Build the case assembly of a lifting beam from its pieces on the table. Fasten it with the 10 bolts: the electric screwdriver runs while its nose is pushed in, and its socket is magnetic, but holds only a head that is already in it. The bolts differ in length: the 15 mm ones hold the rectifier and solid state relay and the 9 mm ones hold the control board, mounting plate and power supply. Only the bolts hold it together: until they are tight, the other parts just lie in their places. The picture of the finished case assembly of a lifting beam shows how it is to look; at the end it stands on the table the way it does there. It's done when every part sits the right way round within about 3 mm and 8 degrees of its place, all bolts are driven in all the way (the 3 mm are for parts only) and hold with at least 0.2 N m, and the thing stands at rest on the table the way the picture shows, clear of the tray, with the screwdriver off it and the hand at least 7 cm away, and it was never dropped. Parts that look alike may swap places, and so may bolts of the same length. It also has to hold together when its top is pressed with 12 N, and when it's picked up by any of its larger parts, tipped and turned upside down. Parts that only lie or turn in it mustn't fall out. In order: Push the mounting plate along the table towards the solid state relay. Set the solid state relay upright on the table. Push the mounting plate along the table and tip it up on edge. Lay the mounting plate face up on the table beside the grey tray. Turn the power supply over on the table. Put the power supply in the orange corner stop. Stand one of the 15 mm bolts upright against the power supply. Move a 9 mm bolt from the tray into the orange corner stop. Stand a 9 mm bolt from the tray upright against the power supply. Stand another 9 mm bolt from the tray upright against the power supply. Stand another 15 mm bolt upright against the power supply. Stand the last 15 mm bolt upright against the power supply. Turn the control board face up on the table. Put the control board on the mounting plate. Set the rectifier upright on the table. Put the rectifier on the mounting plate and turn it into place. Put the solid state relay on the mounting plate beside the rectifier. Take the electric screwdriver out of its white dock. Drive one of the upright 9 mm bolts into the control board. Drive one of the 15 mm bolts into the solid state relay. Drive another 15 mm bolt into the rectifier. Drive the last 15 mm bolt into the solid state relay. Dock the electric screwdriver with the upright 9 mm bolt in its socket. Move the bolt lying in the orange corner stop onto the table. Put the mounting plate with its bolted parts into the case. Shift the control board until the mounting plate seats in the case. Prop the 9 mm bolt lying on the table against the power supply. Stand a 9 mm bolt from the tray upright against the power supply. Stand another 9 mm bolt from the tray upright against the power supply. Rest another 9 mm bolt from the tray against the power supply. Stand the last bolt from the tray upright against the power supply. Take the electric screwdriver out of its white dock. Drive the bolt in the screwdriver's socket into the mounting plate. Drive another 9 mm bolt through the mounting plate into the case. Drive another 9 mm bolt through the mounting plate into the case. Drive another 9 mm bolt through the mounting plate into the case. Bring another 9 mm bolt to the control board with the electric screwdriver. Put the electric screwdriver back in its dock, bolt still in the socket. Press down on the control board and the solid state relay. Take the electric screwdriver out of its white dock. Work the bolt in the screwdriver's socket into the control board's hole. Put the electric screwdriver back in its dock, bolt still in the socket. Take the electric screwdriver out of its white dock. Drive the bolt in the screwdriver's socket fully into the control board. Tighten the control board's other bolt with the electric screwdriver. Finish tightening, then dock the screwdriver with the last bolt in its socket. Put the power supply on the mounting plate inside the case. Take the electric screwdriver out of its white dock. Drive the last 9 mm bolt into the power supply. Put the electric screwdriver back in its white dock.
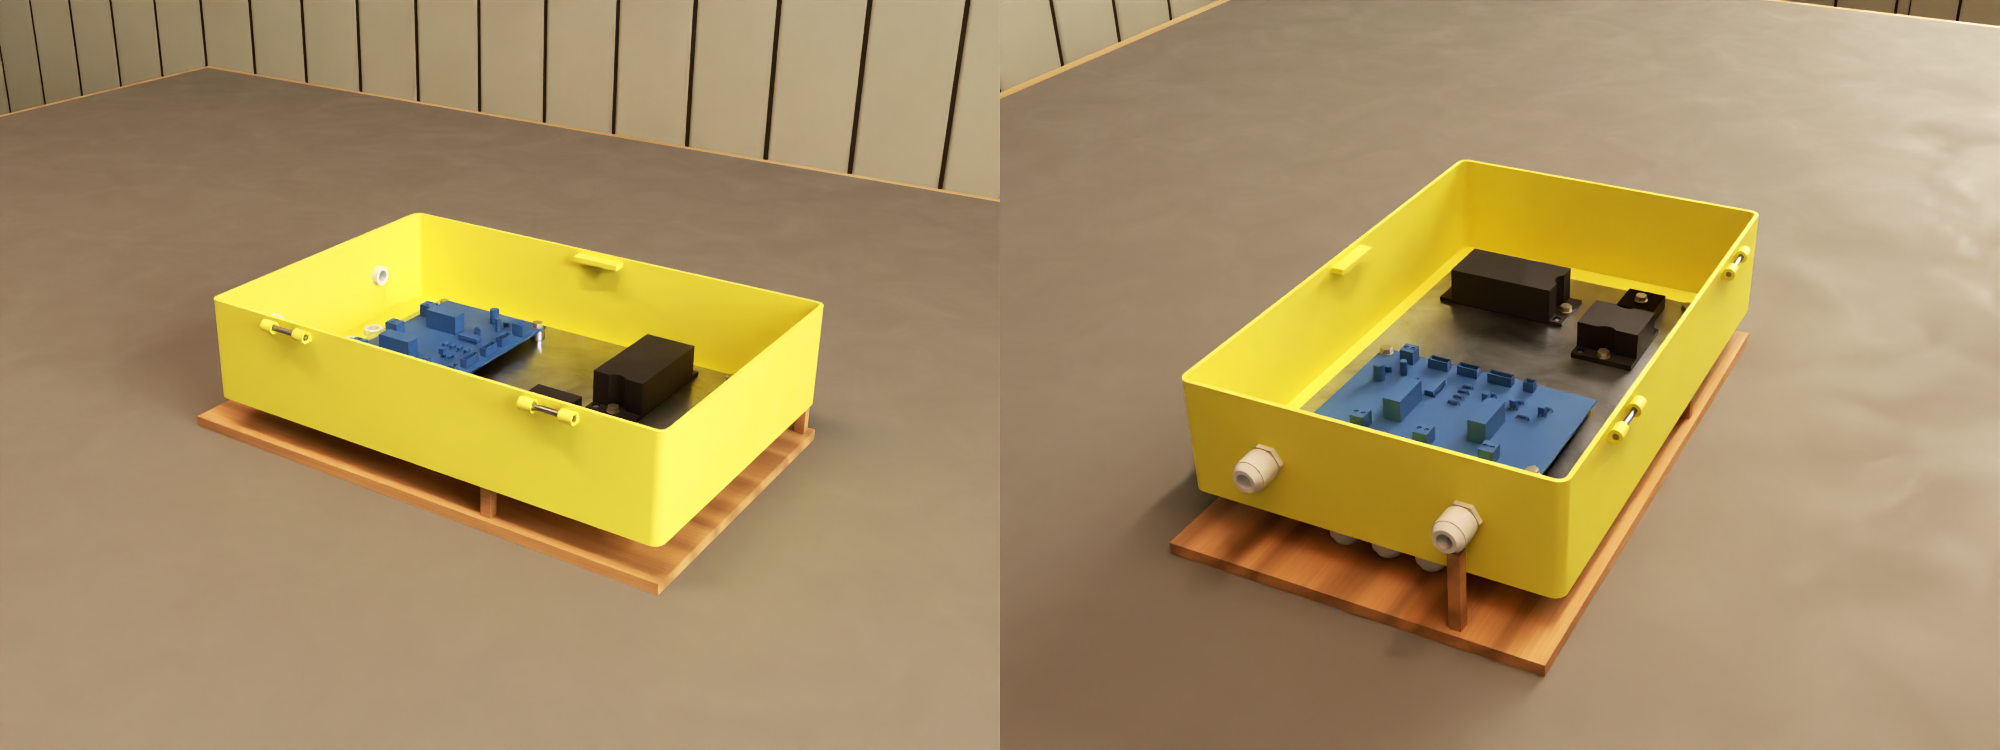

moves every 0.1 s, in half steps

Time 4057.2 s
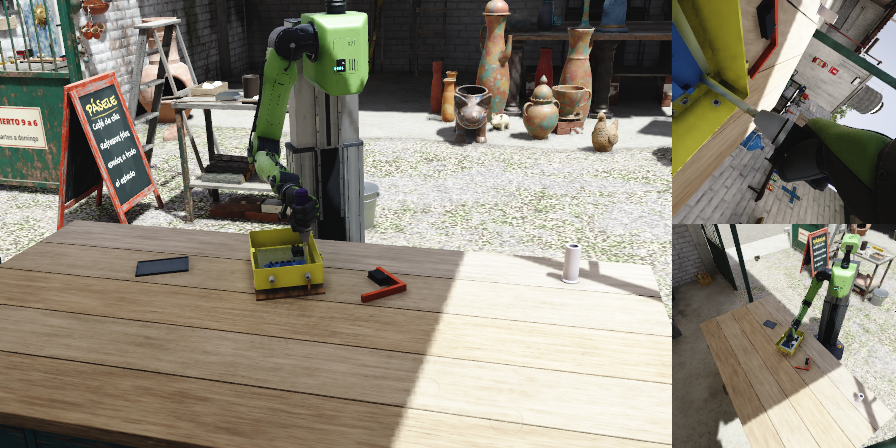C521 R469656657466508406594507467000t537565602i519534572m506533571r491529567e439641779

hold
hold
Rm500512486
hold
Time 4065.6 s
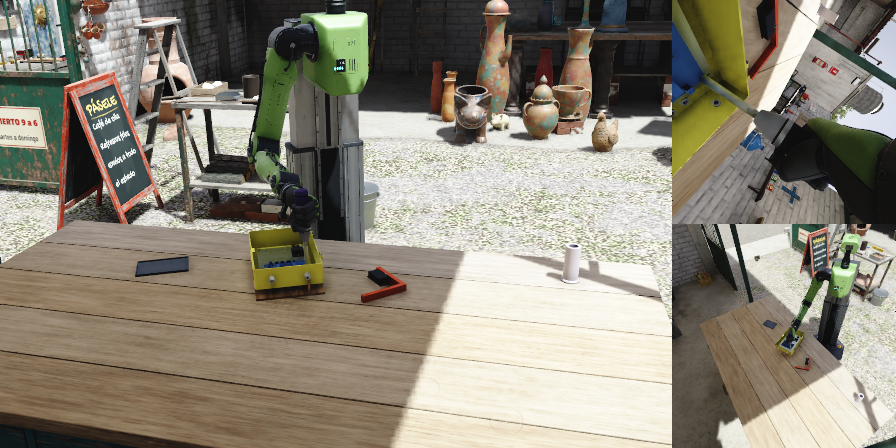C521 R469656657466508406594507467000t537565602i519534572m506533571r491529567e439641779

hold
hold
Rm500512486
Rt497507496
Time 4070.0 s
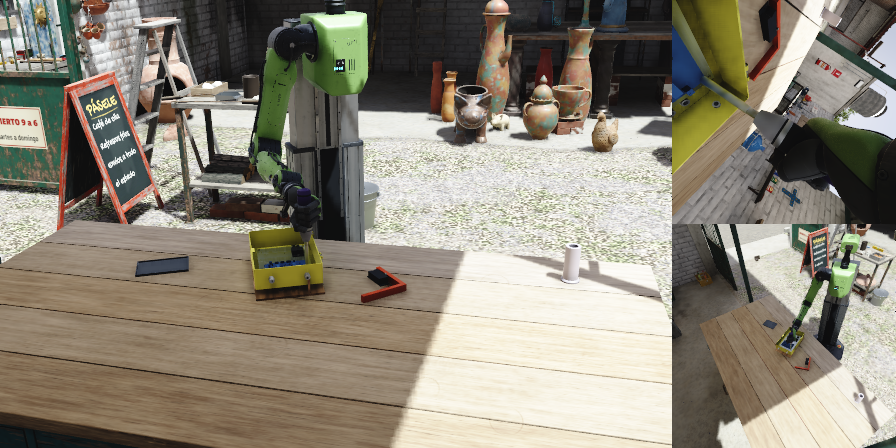C521 R470656657466508406594510467000t537565602i519534572m506533571r491529567e441642779

hold
hold
hold
hold
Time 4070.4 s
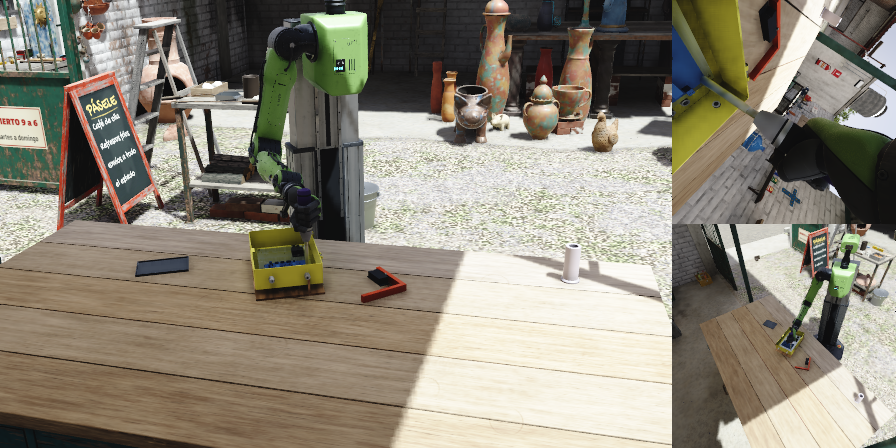C521 R470656657466508406594510467000t537565602i519534572m506533571r491529567e441642779

hold
hold
hold
hold
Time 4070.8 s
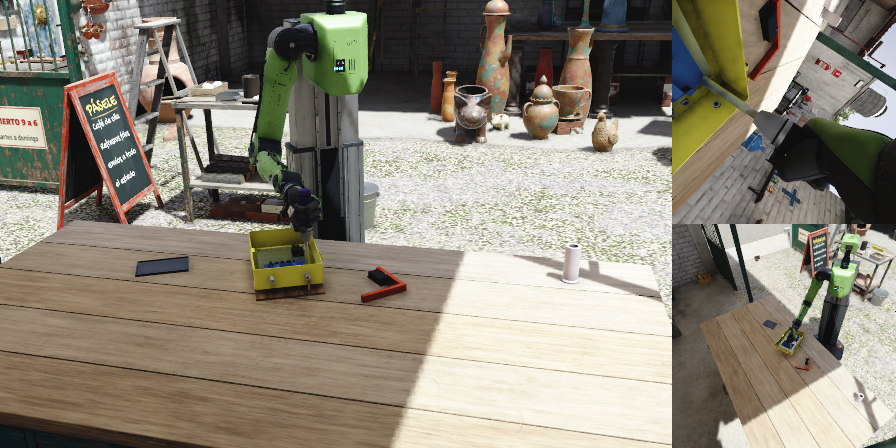C521 R470656657466508406594510467000t537565602i519534573m506533571r491529567e441642779

hold
hold
hold
hold
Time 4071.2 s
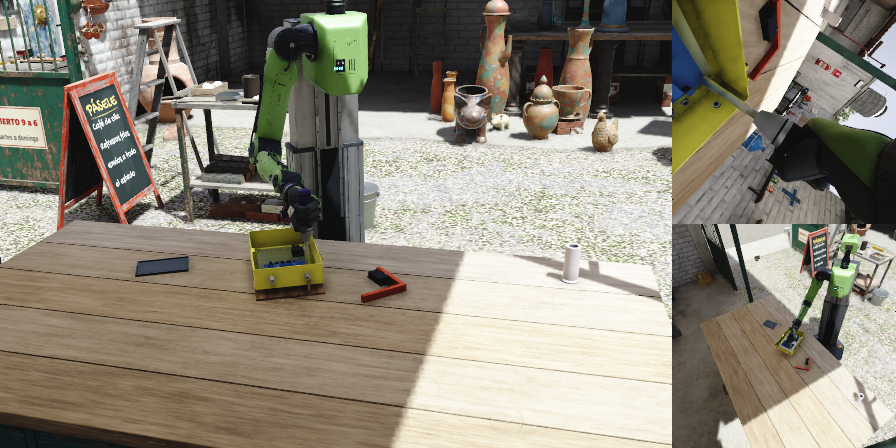C521 R470656657466508406594510467000t537565602i519534572m506533571r491529567e441642779

hold
hold
Ri503510481
Rm499512486
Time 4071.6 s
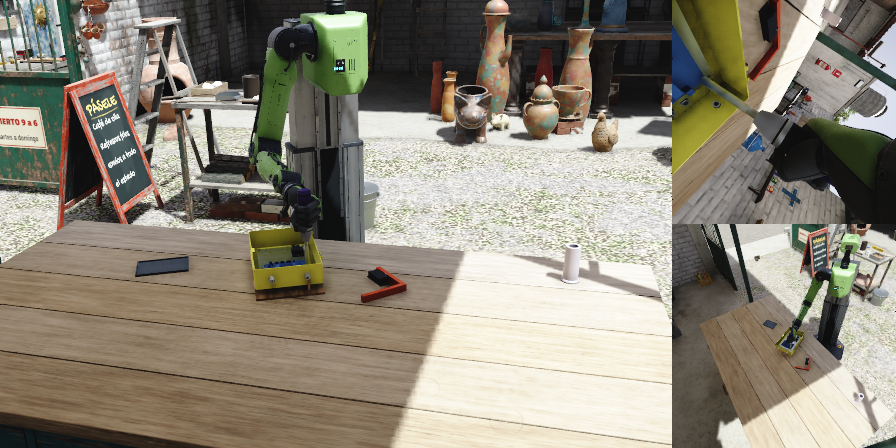C521 R470656657466508406594510467000t537565602i519534572m506533571r491529567e441642779

hold
hold
hold
Rm500512486
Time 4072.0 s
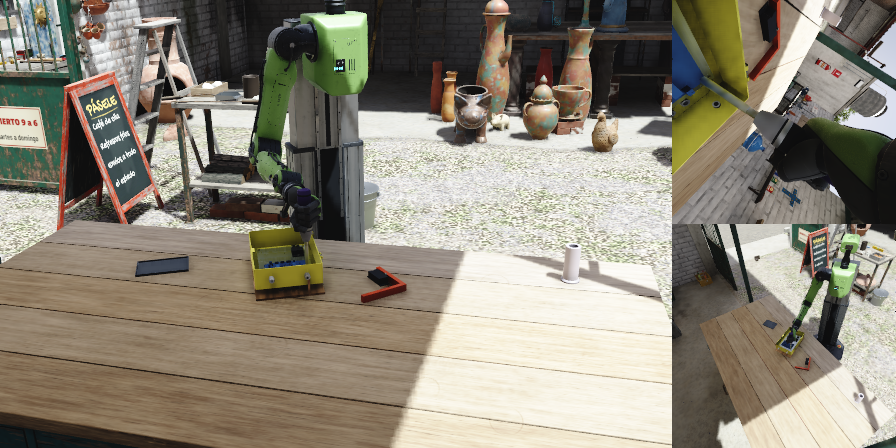C521 R470656657466508406594510467000t537565602i520534572m505533571r491529567e441642779

hold
hold
hold
hold
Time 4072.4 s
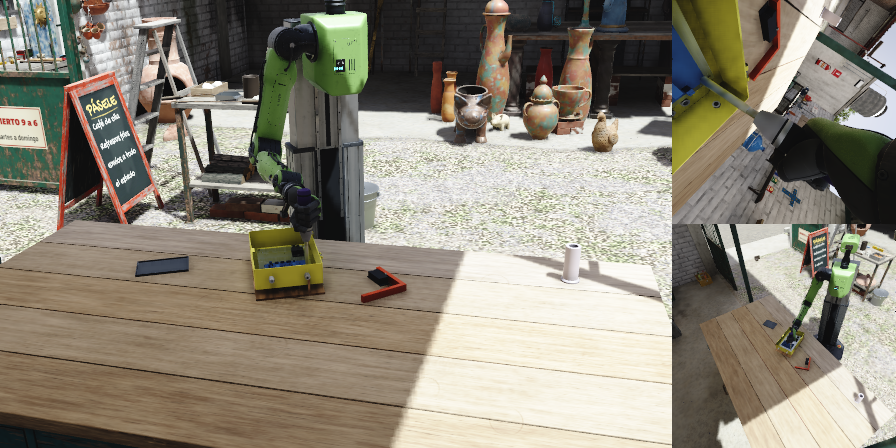C521 R470656657466508406594510467000t537565602i520534572m505533571r491529567e441642779

Rm501512486
hold
hold
hold
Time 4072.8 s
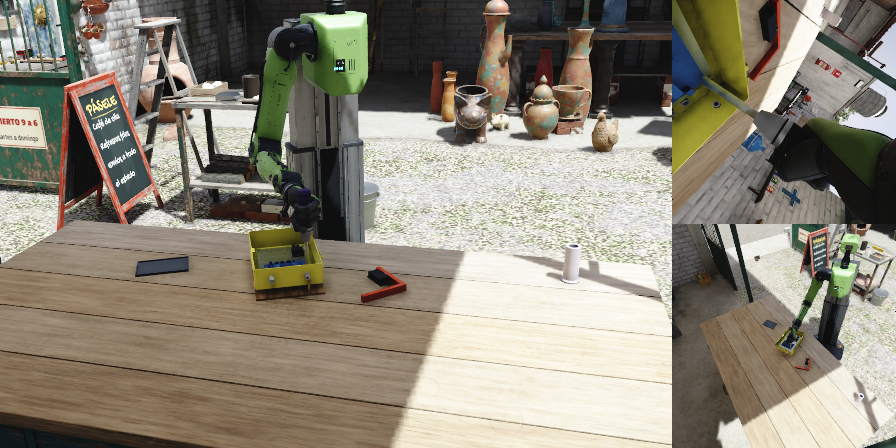C521 R470656657466508406594510467000t537565602i520534572m506533571r491529567e441642779

Rr499514485
hold
hold
hold
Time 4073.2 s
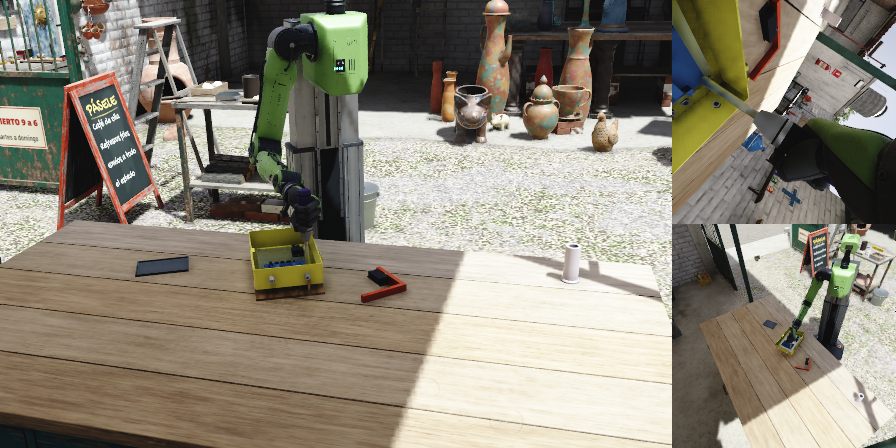C521 R470656657466508406594510467000t537565602i520534572m506533571r491529567e441642779

hold
hold
Rm500512486
hold
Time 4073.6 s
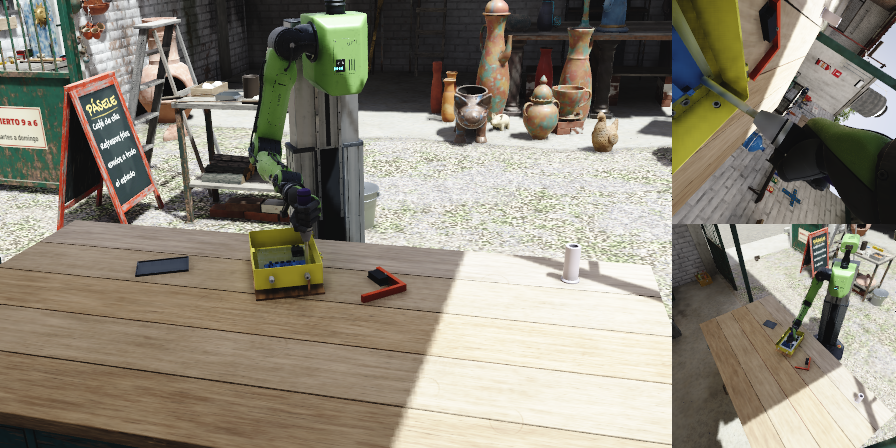C521 R470656657466508406594510467000t537565602i520534572m506533571r491529567e441642779

hold
Ri502511481
hold
hold
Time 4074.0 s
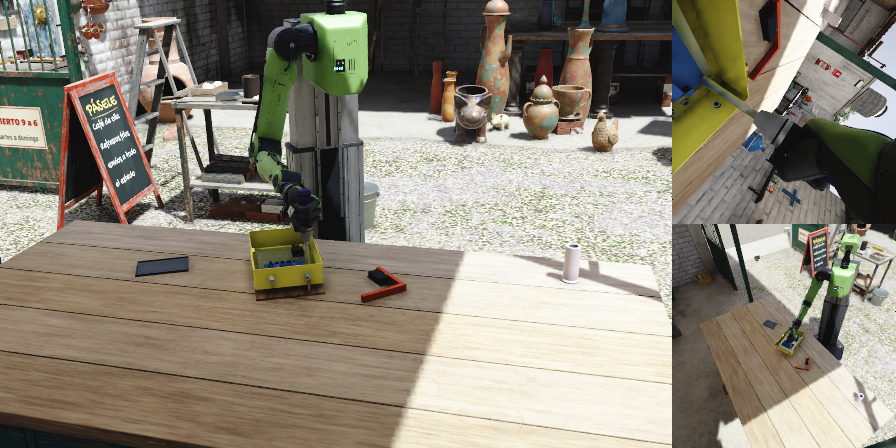C521 R470656657466508406594510467000t537565602i519534572m506533571r491529567e441642779

hold
hold
hold
hold
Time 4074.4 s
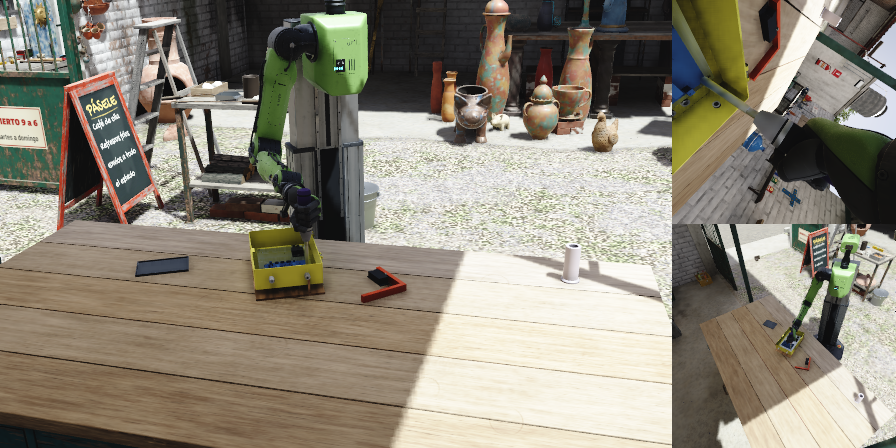C521 R470656657466508406594510467000t537565602i519534572m506533571r491529567e441642779

hold
Rr498513485
hold
hold
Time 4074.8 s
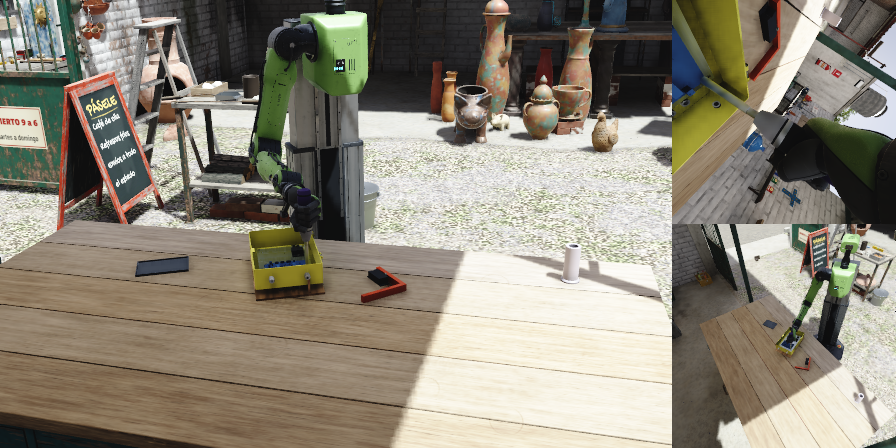C521 R470656657466508406594510467000t537565602i519534572m506533571r491529567e441642779

hold
Rt496506497
Rm499512486
hold
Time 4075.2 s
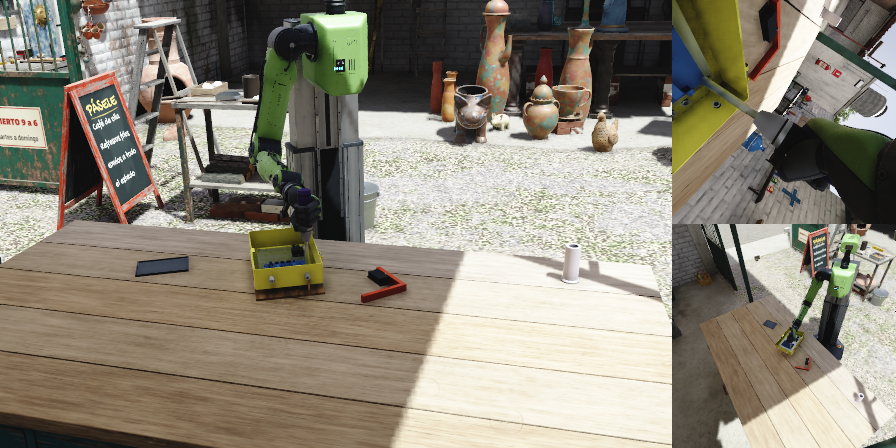C521 R470656657466508406594510467000t536565602i519534572m505533571r491529567e441642779

hold
hold
Rm500512486
hold
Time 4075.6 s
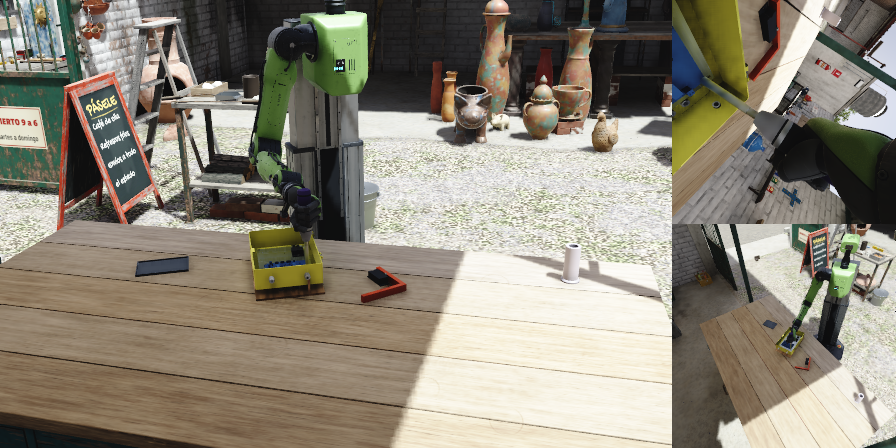C521 R470656657466508406594510467000t536565602i519534572m505533571r491529567e441642779

Rt497506496
Rm501512486r499514485
hold
hold
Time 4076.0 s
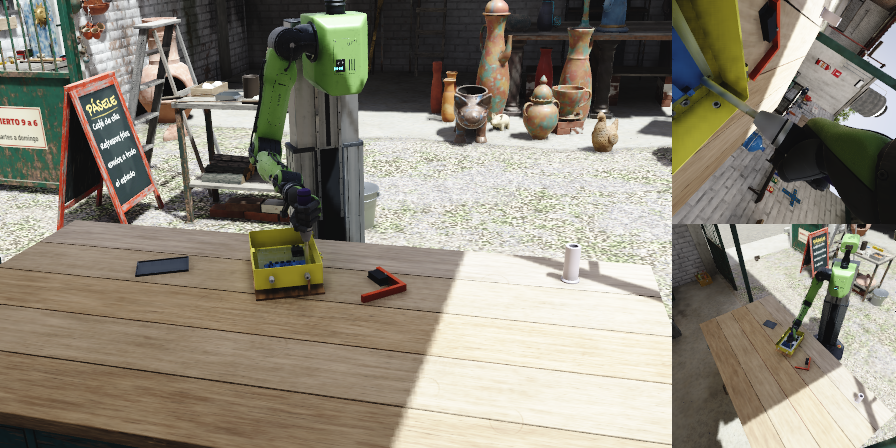C521 R470656657466508406594510467000t536565602i519534572m506533571r491529567e441642779

hold
hold
Rt498506497
Ri503511482
